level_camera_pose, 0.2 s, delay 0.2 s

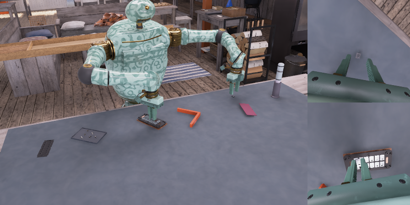R -38 690 1149, 0 100 0, -81 0 58, 12. L 449 703 1436, 0 100 0, 77 0 64, 43. Base. Camera 1503, -2 47 88, 100 5 0
R490673537500600500419500558012 L612676609500600500577500564043 B500500500

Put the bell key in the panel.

R499677537501600500424500565008 L612676609500600500577500564044
